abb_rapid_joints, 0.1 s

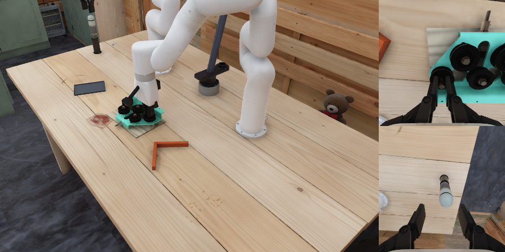R joints -4 -16 -56 119 -13 71 -60, 237 -724 269, 0 0 -100, 9 -100 0, 62. L joints 29 5 13 139 -2 37 49, 368 50 78, -1 1 -100, 9 -100 -1, 13. Camera 890 962 810, -49 -61 -62, -78 62 0
T_ROB_R: MoveAbsJ [-4.3,-15.7,-55.9,118.8,-13.5,70.8,-59.7], vmax, fine, tool0;
T_ROB_R: g_MoveTo 62.5;
T_ROB_L: MoveAbsJ [29.3,5.2,12.9,138.7,-1.8,36.8,48.7], vmax, fine, tool0;
T_ROB_L: g_MoveTo 13.3;

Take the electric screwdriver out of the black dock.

T_ROB_L: MoveAbsJ [29.3,5.4,12.9,138.8,-2.0,36.4,48.9], vmax, fine, tool0;
T_ROB_L: g_MoveTo 0.0;
